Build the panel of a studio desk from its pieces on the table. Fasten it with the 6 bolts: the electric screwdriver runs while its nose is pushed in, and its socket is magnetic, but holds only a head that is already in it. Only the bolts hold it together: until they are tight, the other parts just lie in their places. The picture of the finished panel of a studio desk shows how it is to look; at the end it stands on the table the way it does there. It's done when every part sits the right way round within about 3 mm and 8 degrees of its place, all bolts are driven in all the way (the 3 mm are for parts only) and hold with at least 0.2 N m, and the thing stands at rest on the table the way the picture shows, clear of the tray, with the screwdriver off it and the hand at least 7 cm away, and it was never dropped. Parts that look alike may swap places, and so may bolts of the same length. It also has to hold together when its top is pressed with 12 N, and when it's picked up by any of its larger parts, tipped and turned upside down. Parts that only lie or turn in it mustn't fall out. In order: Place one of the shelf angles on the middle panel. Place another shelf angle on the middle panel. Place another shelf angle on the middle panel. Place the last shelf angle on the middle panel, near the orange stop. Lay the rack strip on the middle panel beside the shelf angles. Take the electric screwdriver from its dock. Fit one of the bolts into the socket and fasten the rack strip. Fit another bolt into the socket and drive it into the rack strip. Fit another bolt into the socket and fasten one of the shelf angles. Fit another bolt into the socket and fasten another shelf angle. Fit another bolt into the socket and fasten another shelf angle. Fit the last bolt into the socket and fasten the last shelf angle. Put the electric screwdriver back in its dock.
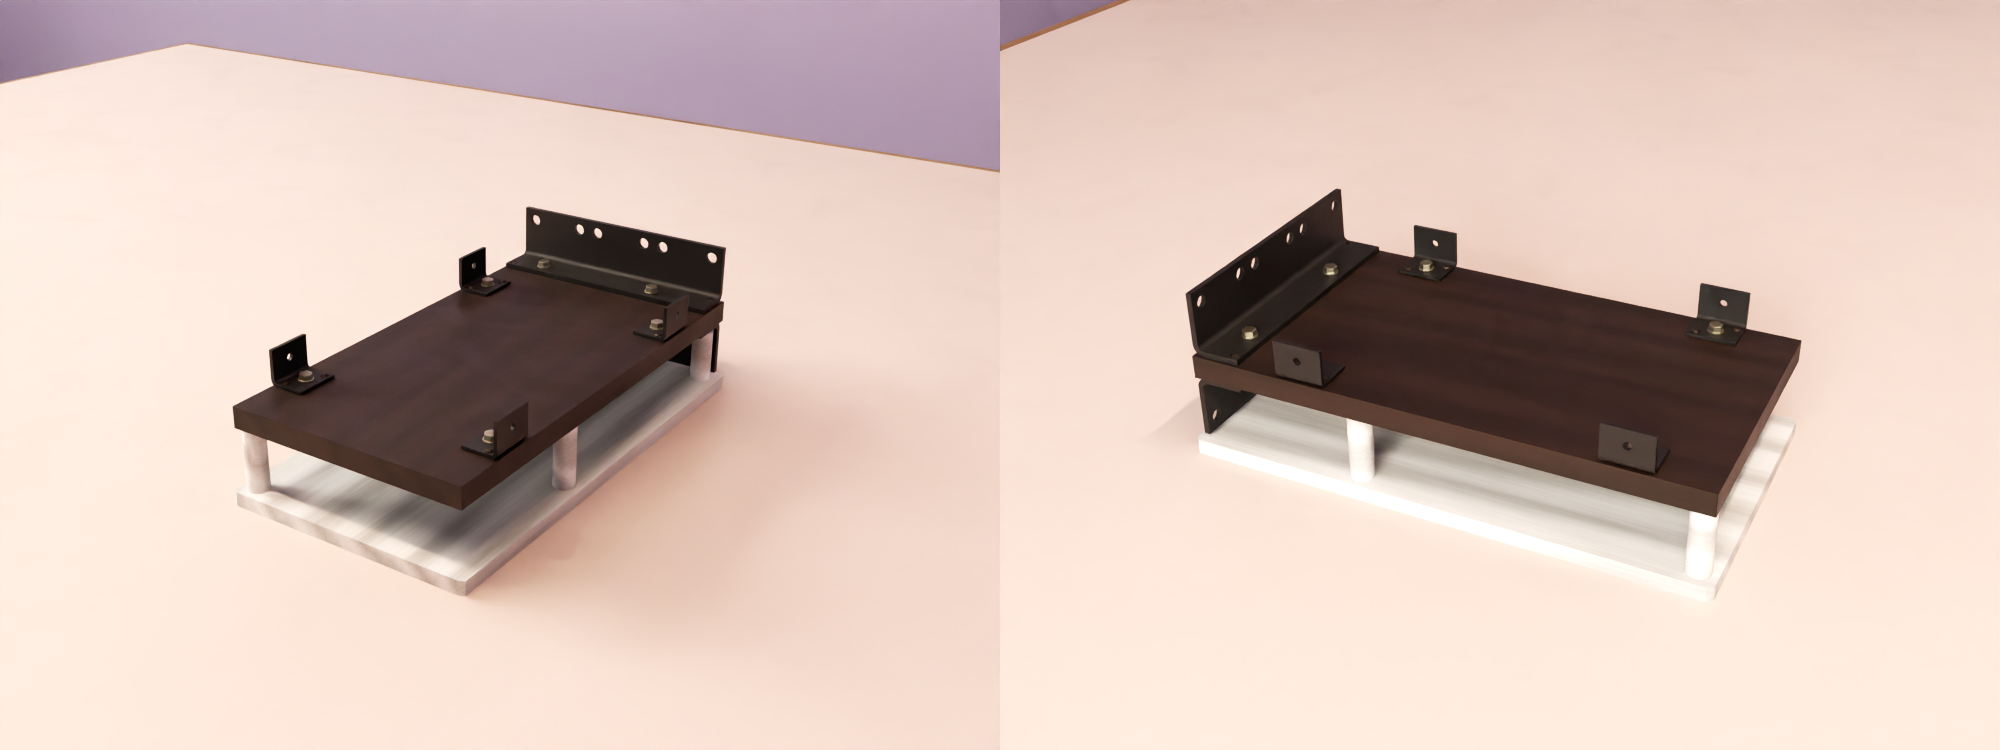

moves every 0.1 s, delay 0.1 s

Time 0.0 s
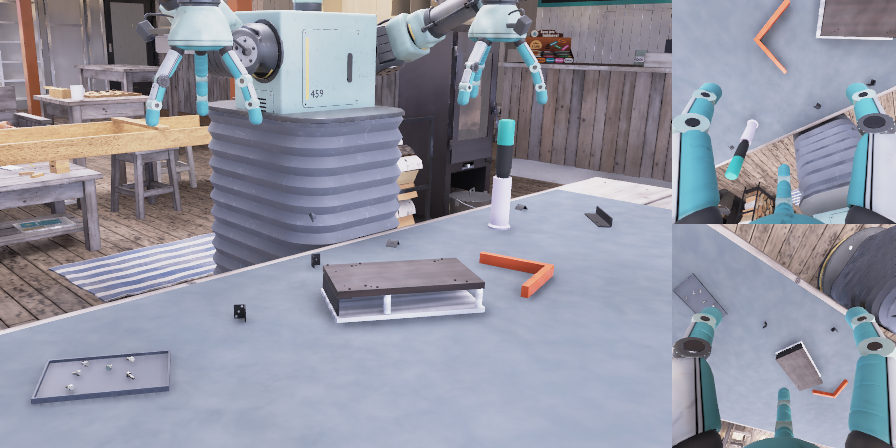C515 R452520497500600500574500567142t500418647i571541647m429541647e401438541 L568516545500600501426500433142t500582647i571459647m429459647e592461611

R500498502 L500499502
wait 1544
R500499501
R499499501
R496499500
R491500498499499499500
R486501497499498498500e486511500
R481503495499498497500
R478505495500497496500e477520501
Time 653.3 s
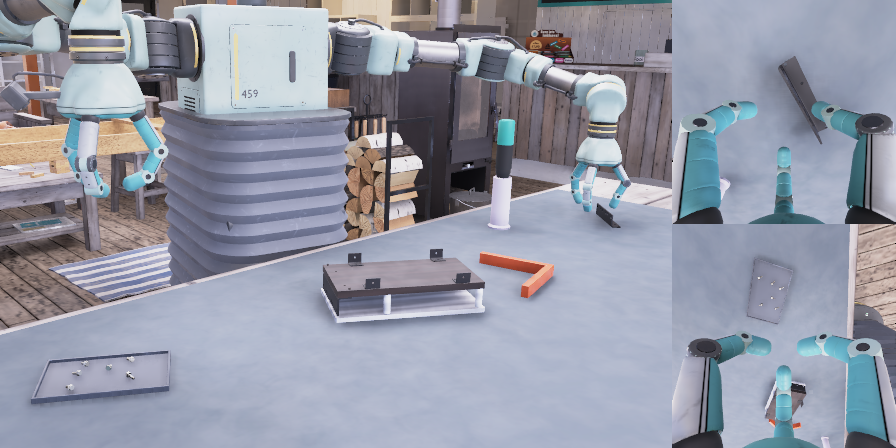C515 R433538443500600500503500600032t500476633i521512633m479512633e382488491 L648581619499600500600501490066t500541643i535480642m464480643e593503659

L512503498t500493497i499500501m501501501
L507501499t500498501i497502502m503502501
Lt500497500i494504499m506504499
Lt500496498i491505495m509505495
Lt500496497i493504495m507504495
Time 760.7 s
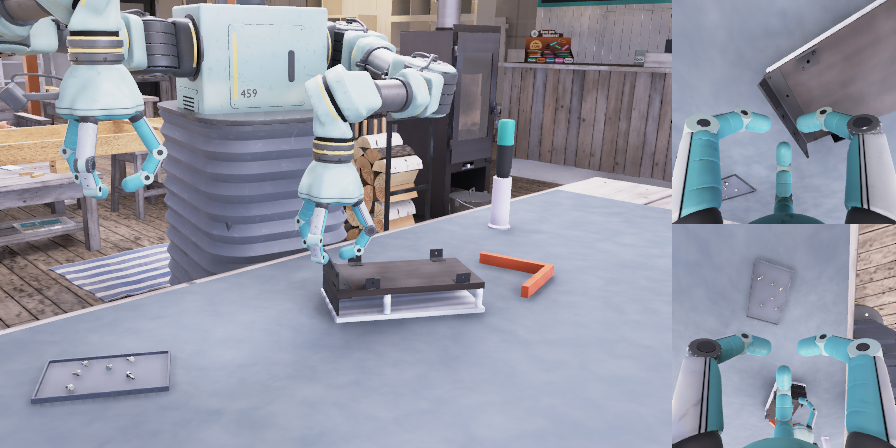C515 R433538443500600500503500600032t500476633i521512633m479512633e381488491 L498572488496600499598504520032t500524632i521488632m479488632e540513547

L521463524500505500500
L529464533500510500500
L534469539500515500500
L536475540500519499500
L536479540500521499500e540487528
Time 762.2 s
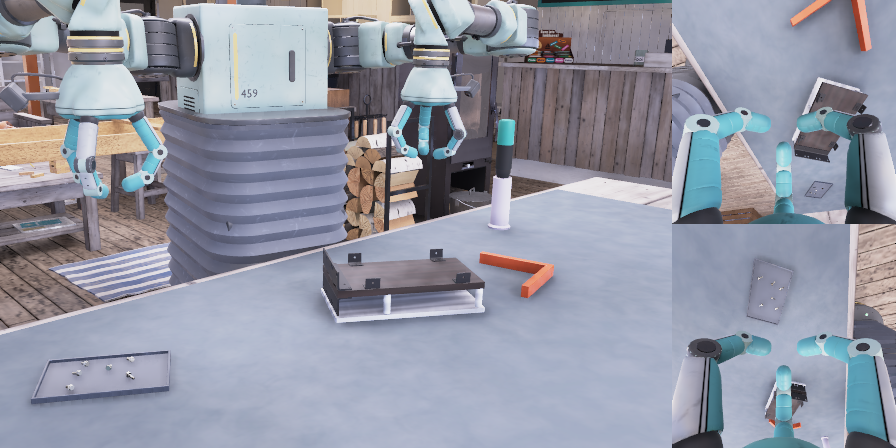C515 R433538443500600500503500600032t500476633i521512633m479512633e381488491 L540540533498600500581501442032t500524632i521488632m479488632e585488585

L535480540500522499500
L535479540500522500500
L536479539501522500500
L536480539501522499500
L536480539500522499500
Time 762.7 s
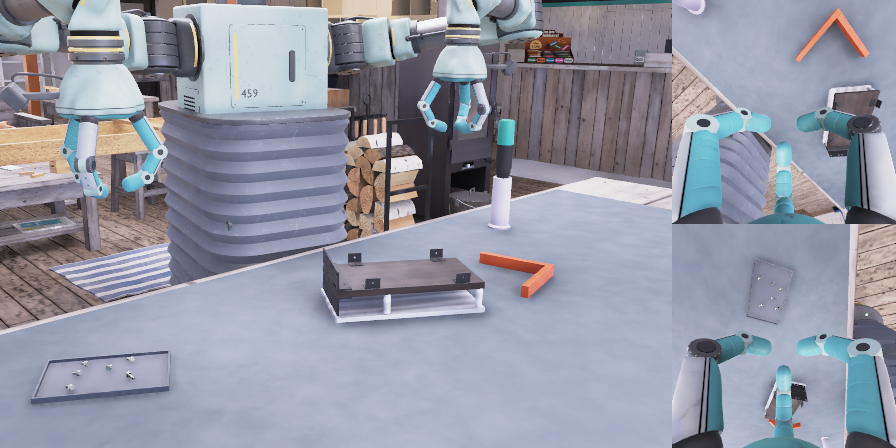C515 R433538443500600500503500600032t500476633i521512633m479512633e381488491 L556532550498600500557501418032t500524632i521488632m479488632e593481608

L536481540500521499500
L538481541500520499500t500501500
L538484543501518499500i501500500m499499500
L539486544501516499500m499500500
L540490546501511499500t500503500i503499500m497499500
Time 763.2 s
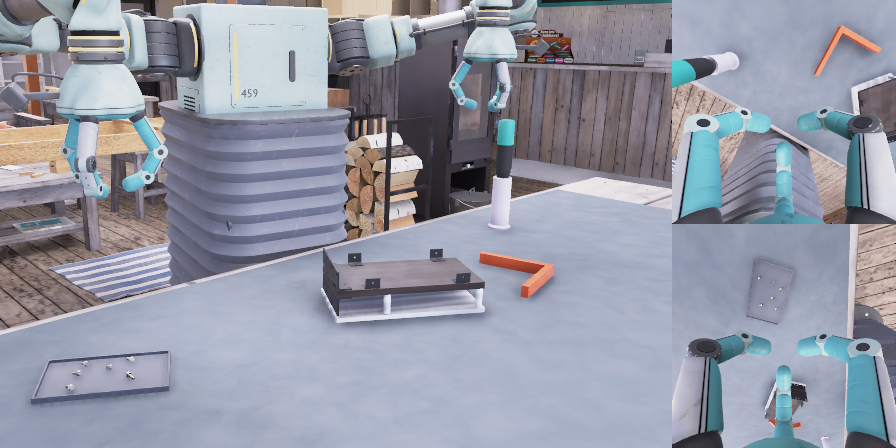C515 R433538443500600500503500600032t500476633i521512633m479512633e382488491 L572524568499600500529500404033t500525632i521488632m479487632e595478632

L540492547500507499500t500501500i501499500m499500500
L541495548500504500500t500504500i503498500m497498500
L541497547t500501500i501499500m499499500
L540499544t500504500i504498500m496498500
L538500541t500501500i501500500m499500500
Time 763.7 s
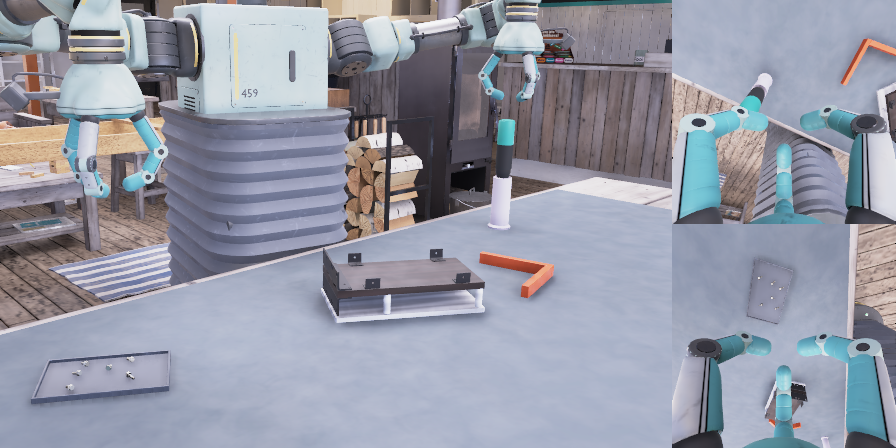C515 R433538443500600500503500600032t500476633i521512633m479512633e382488491 L591522589499600500520500402040t500528632i524486632m476486632e593483655

L531500534t500503500i503498500m497498500
L522499525
L512498515
hold
hold
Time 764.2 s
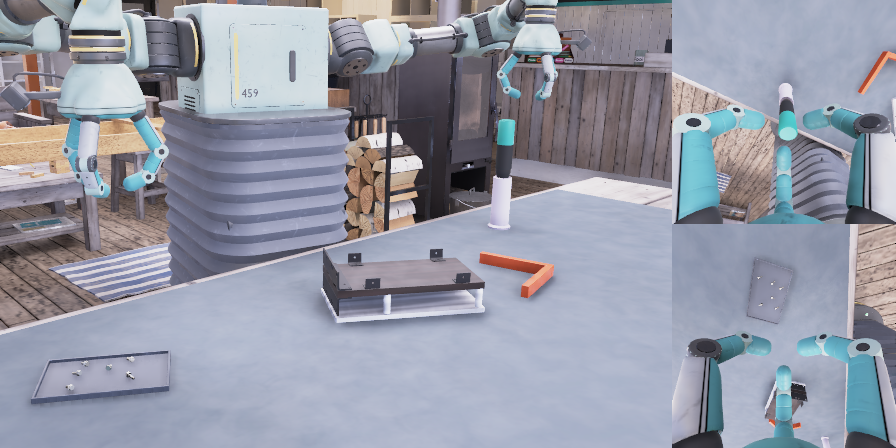C515 R433538443500600500503500600032t500476633i521512633m479512633e382488491 L602522601499600500520500402047t500531632i527484632m473484633e590489665

hold
hold
hold
hold
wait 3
B501496504
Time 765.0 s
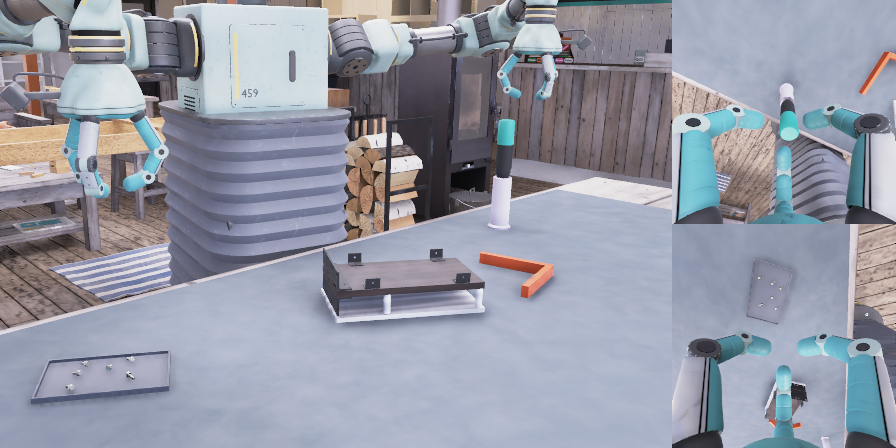C515 R433538443500600500503500600032t500476633i521512633m479512633e382488491 L602522601499600500520500402047t500531632i527484632m473484633e590489665

B504484513
B508469525
B511460532
B511461531
B507471522
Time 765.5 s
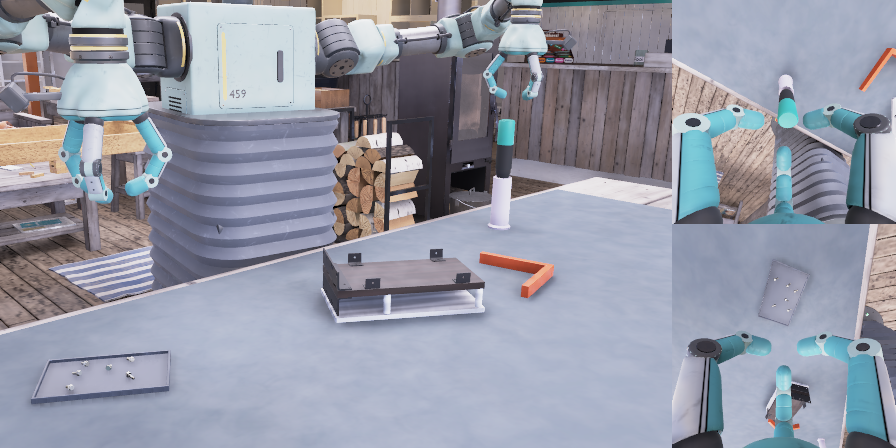C515 R436538433500600500496500600032t500476633i521512633m479512633e382488479 L593521603499600500527500404047t500531632i527484632m473484633e580489666

hold
hold
hold
hold
hold
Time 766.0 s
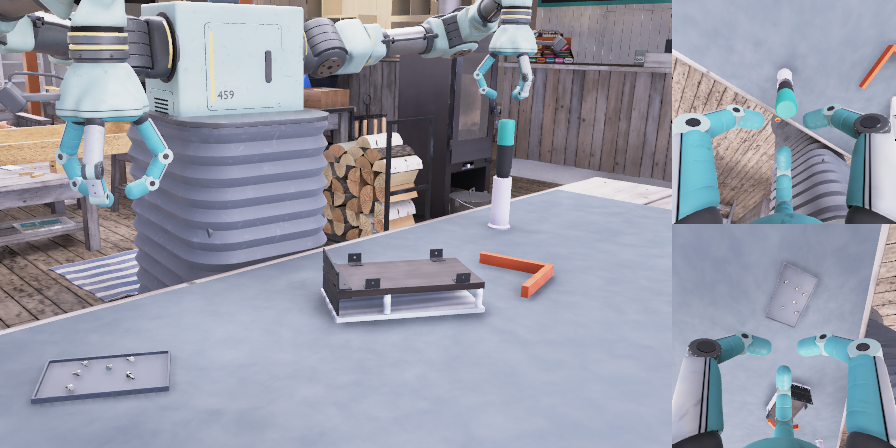C515 R439537430500600500493500600032t500476633i521512633m479512633e381487471 L591522604499600500530500405047t500531632i527484632m473484633e571490666

hold
hold
hold
hold
hold
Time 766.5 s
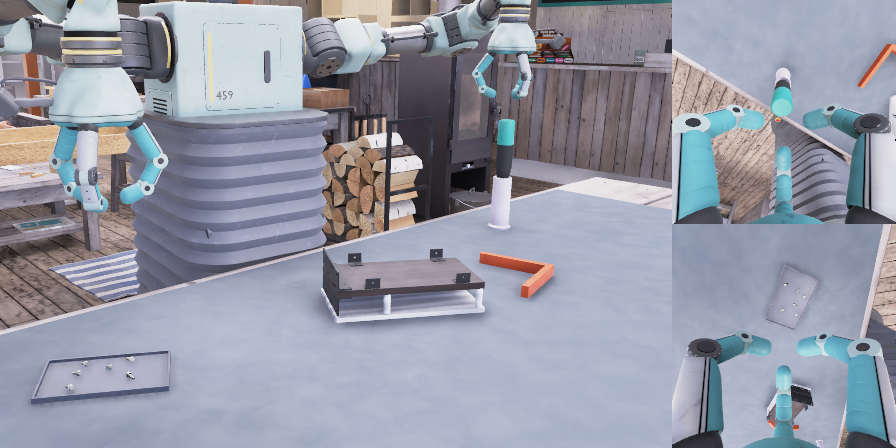C515 R437538429500600500493500600032t500476633i521512633m479512633e381488471 L590522602499600500529501404047t500531632i527484632m473484633e572489665

hold
hold
hold
hold
hold
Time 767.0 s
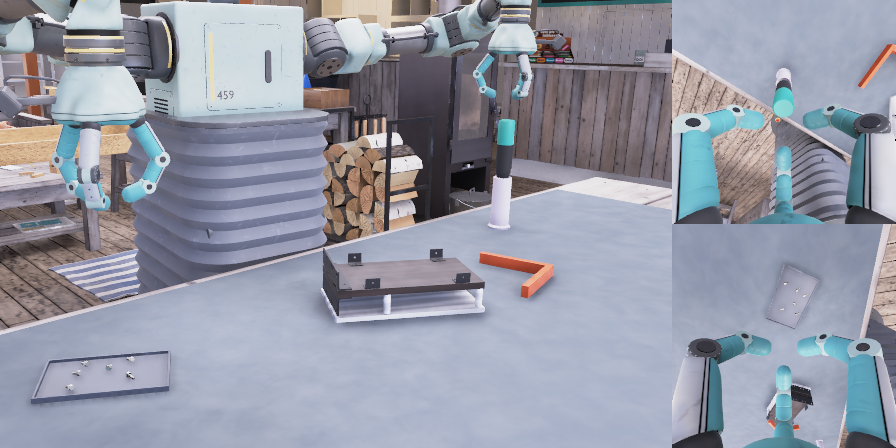C515 R437538429500600500493500600032t500476633i521512633m479512633e381488471 L590522603499600500529500404047t500531632i527484632m473484633e572489666

hold
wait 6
Lt500504503i503499503m497498503
Lt500512509i514492511m486492511
Lt500531515i530483515m470483515
Lt500540512i534480511m466481511
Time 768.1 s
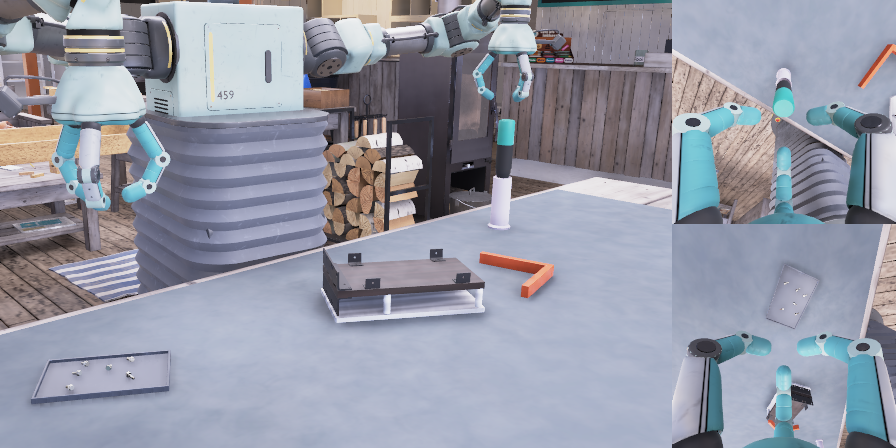C515 R437538429500600500493500600032t500476633i521512633m479512633e381488471 L590522603499600500529500404064t500539639i535480640m465479640e572489666

Lt500537504i529483503m471483503
Lt500522499i517490499m483490499
hold
hold
hold
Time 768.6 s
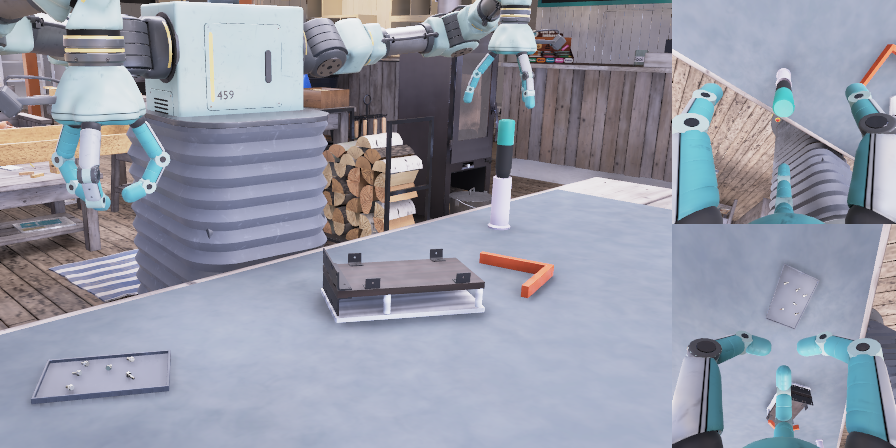C515 R437538429500600500493500600032t500476633i521512633m479512633e381488471 L590522603499600500529500404142t500582647i571459646m429459647e572489666

hold
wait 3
L499499501t500495500i495503500m504503500
L499500500
L499501500t500488500i490506500m510506500
L499502500t500489500i490506500m510505500
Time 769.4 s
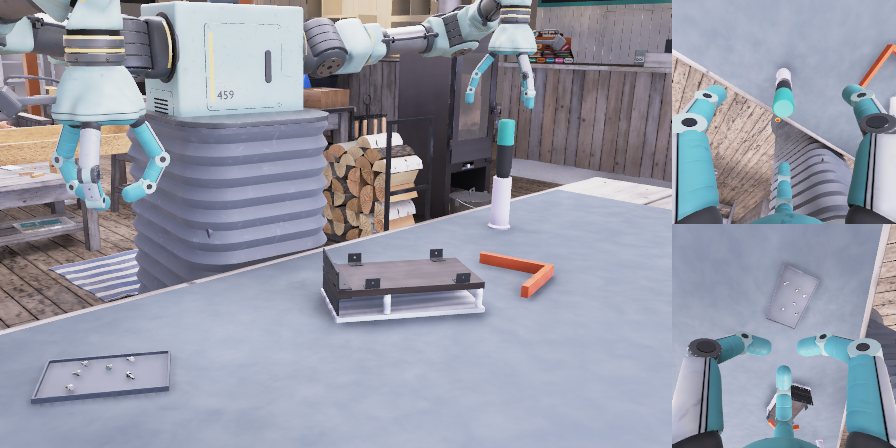C515 R437538429500600500493500600032t500476633i521512633m479512633e381488471 L590522603499600500529500404138t500577647i566462647m433462647e572489666

L499502501t500491500i490506500m509505500
L499503501t500494500i490505500m509505500
L499503501t500495500i490506500m509505500
L499503501t500495500i490506500m509505500
L500502501t500493500i490506500m509505500
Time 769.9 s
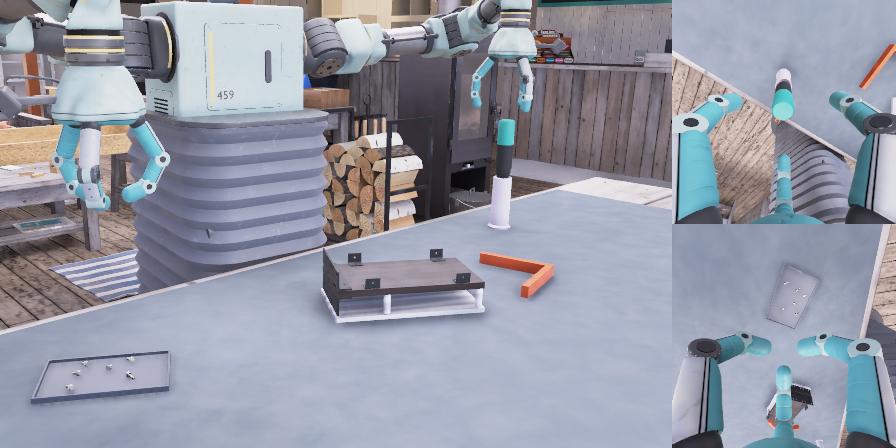C515 R437538429500600500493500600032t500476633i521512633m479512633e381488471 L590524603499600500529500404105t500564647i550471647m448470647e572490666

L500502500t500492500i490506500m509505500
Lt500492500i490506500m509506500
Lt500492500i490506500m510506500
L499499501t500492500i490506500m510506500
Lt500492500i490506500m511506500
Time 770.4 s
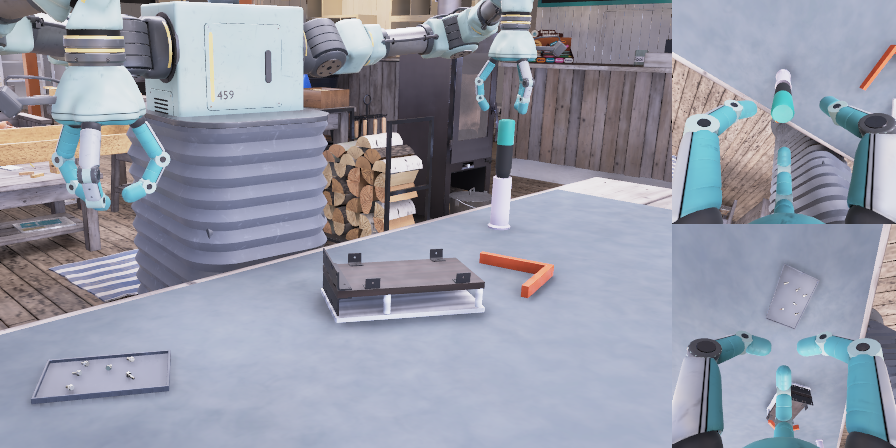C515 R437538429500600500493500600032t500476633i521512633m479512633e381488471 L590525602499600500529500404076t500552647i536479647m462478647e572490666

Lt500489500i495503500m510505500
Lt500488500i496502500m505503500
Lt500488500m503502500
Lt500497499i494503499m505503499
Lt500492497i487508495m514508495
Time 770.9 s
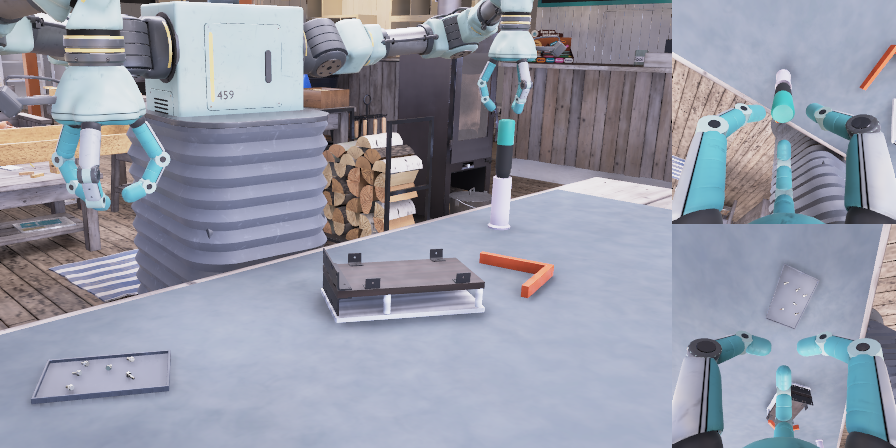C515 R437538429500600500493500600032t500476633i521512633m479512633e381488471 L590525603499600500529500404051t500536647i528484647m472484647e572490666

Lt500486495i480511491m520512491
Lt500487496i486508493m515509493
Lt500502502i510494504m490494504
Li516491507
hold
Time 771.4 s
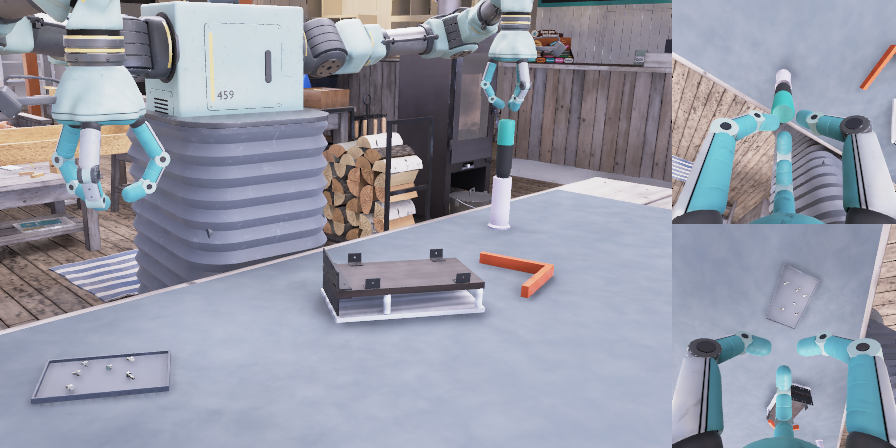C515 R437538429500600500493500600032t500476633i521512633m479512633e381488471 L590525603499600500529500404028t500527645i517490643m483490644e572490666

hold
hold
Lm499499500
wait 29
L499501501
L499506501500500499500
L499513502
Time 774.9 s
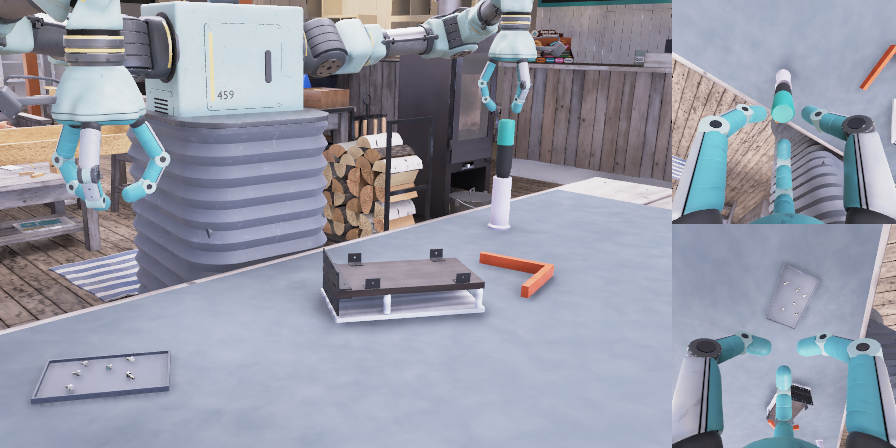C515 R437538429500600500493500600032t500476633i521512633m479512633e381488471 L590525603499600500529500404047t500531646i527484647m473484647e572490666

L499520502
L500525502499500499500
L500530501
L500533501
L499534500
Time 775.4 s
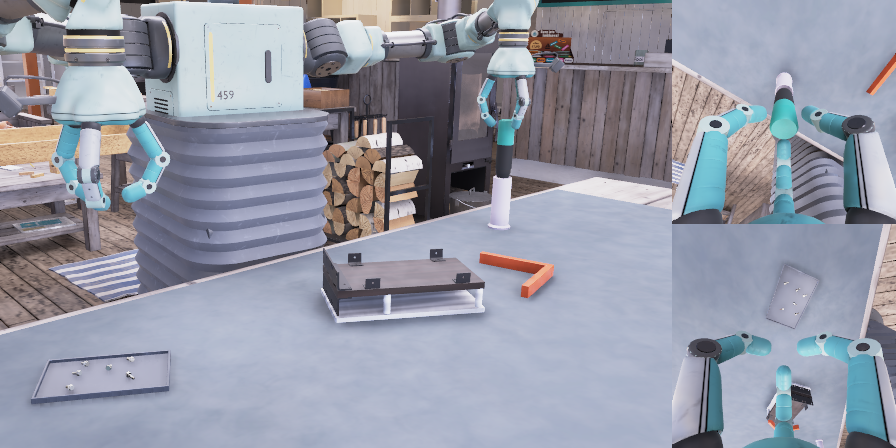C515 R437538429500600500493500600032t500476633i521512633m479512633e381488471 L591535603501600500529500404047t500531646i527484647m473484647e571494668

L499534500
L499533500
L499530501
L499522501
L499515501
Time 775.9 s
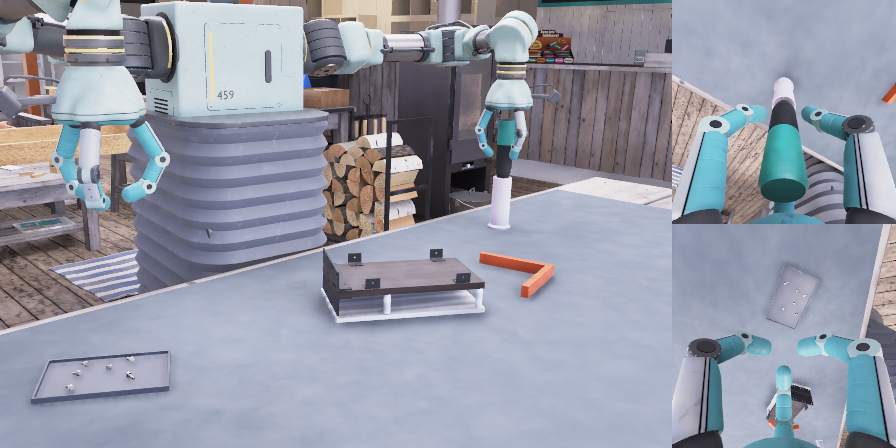C515 R437538429500600500493500600032t500476633i521512633m479512633e381488471 L591550603501600500529500404047t500531646i527484647m473484647e570497670

L498509501
L498506501
L499503500
hold
hold
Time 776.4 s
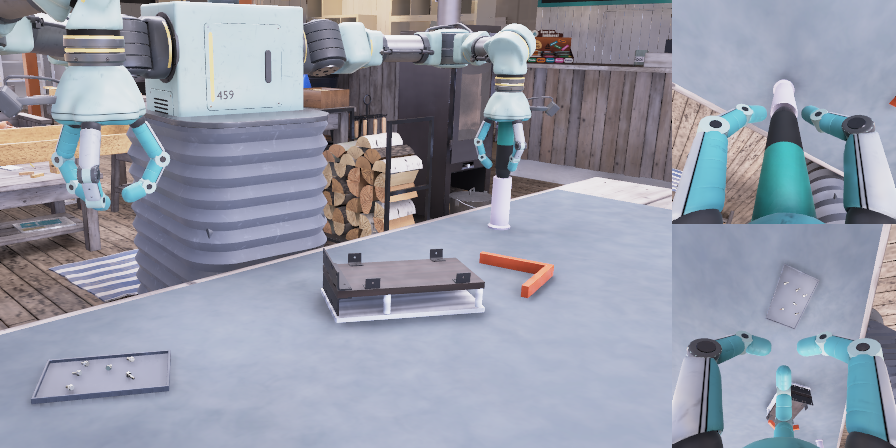C515 R437538429500600500493500600032t500476633i521512633m479512633e381488471 L591555603501600499529499404047t500531646i527484647m473484647e569497671

hold
Lt500495500i495503500m505503500
hold
Li495503500m505503500
Lt500495500i495503500m505503500
Li495503500m505503500
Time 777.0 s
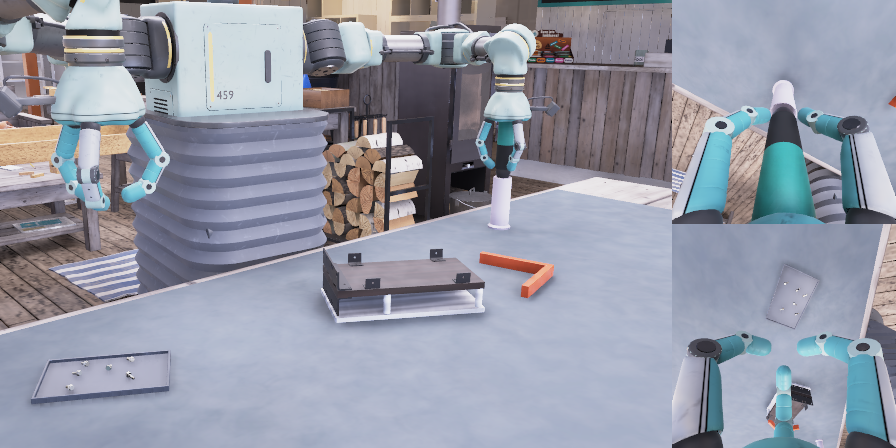C515 R437538429500600500493500600032t500476633i521512633m479512633e382488471 L591555603501600499529499404036t500527646i522487647m478487647e569497671

Lt500495500i495503500m502502500
Lt500495500i499500499m500500499
Lt500499499i496502498m505503498
Lt500489495i483510491m518510491
Lt500480489i472517482m529517482
Lt500475486i466519476m534520476
Lm534519477
L499500501i467518477m533518477
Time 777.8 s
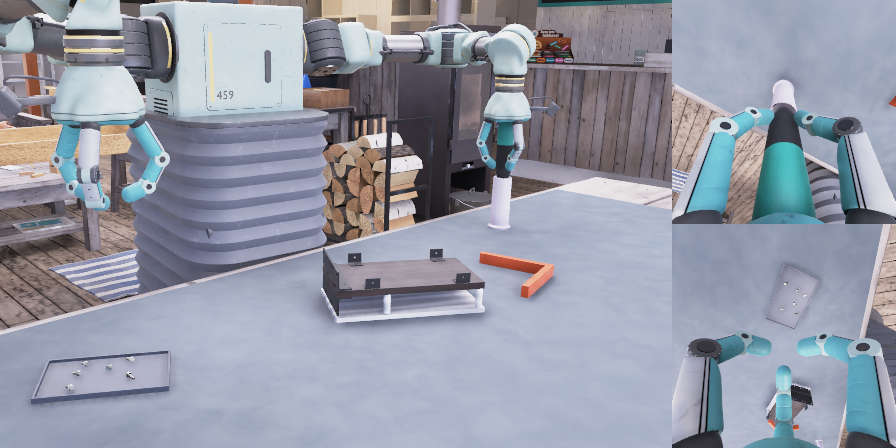C515 R437538429500600500493500600032t500476633i521512633m479512633e382488471 L591556603501600500529499404027t500521645i519490646m480489646e569497671

hold
hold
hold
hold
hold
hold
hold
hold
Lm534517477
hold
Li467517477
hold
hold
hold
hold
hold
hold
hold
hold
hold
hold
Lm534517477
hold
hold
hold
hold
hold
Li466517477
hold
hold
Lm534516477
hold
hold
hold
hold
hold
hold
Li466516477
hold
hold
hold
hold
hold
hold
hold
hold
hold
hold
hold
hold
hold
Lm535516477
hold
hold
hold
hold
hold
hold
hold
Lm535515477
hold
hold
hold
hold
hold
hold
hold
hold
hold
hold
hold
hold
hold
Li465516477
hold
hold
Lt500477487
hold
Li465516476
hold
hold
hold
hold
hold
hold
hold
hold
hold
hold
hold
hold
hold
Lt500477488
hold
hold
hold
hold
hold
hold
hold
hold
hold
hold
hold
hold
hold
hold
hold
hold
hold
hold
hold
hold
hold
hold
hold
hold
Lt500478488
hold
Lm536515476
hold
hold
Li465515476m535515477
hold
hold
hold
hold
hold
hold
hold
hold
hold
hold
hold
Li464515476
hold
hold
Li465515476
hold
hold
hold
hold
hold
hold
hold
hold
hold
hold
hold
hold
hold
hold
hold
hold
hold
hold
Lt500478489
hold
hold
hold
Lm536514477
hold
hold
hold
hold
hold
hold
hold
hold
hold
hold
hold
hold
hold
hold
hold
hold
hold
hold
hold
hold
hold
hold
hold
hold
hold
hold
hold
hold
hold
hold
Lt500479489
hold
hold
hold
hold
hold
hold
hold
hold
hold
hold
hold
hold
hold
hold
hold
hold
hold
Li464514476
hold
hold
hold
hold
hold
hold
hold
hold
hold
hold
hold
hold
hold
hold
hold
hold
hold
hold
hold
hold
hold
hold
hold
hold
hold
hold
hold
hold
hold
hold
hold
hold
hold
hold
hold
hold
hold
hold
hold
hold
hold
hold
hold
Lm536514477
hold
hold
hold
hold
hold
hold
hold
hold
hold
hold
hold
hold
hold
hold
hold
hold
hold
hold
hold
hold
hold
hold
hold
hold
hold
hold
hold
hold
hold
hold
hold
hold
hold
hold
hold
hold
hold
hold
hold
Lm536513477
hold
hold
hold
hold
hold
hold
hold
hold
hold
hold
hold
hold
hold
hold
Lt500480489
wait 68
Lt500480490
hold
hold
hold
hold
hold
hold
hold
hold
hold
hold
hold
Ri500499500
R498500501500497500500 L499497502
R497503501500492500500t500501500i499499500m501500500 L499491502
R496507500500487500500t500502499i497499499m502499499 L499481501m537514476
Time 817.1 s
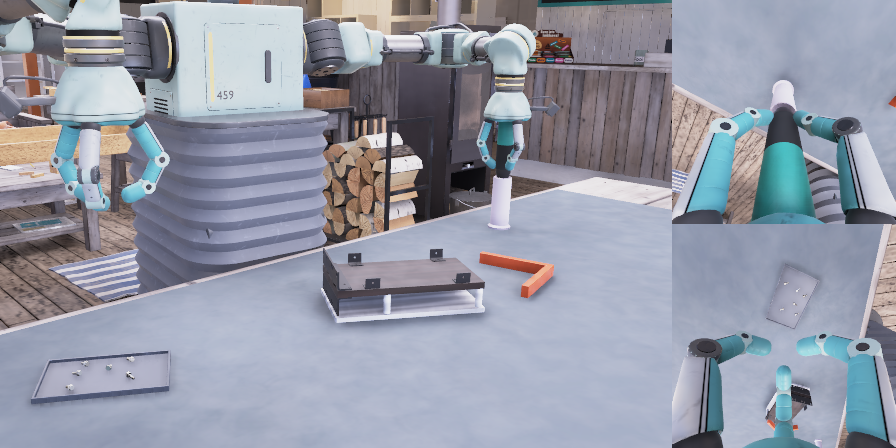C515 R437538429500600500491500600032t500476633i521512633m479512633e381488471 L591555603501600499529499404027t500521646i519489647m481488647e569497671

R495510499500482500500t500504498i495497497m505497497 L500468500m536514476
R493512499500479500500t500506497i492496495m508496496 L500458500i464514476
R493513498500478500500t500506497i493496495m507496496 L500453500
R493514498500478499500t500504499i496498498m504498498 L500452500
R494513499500478499500t500497503i504502504m497502504 L499452500
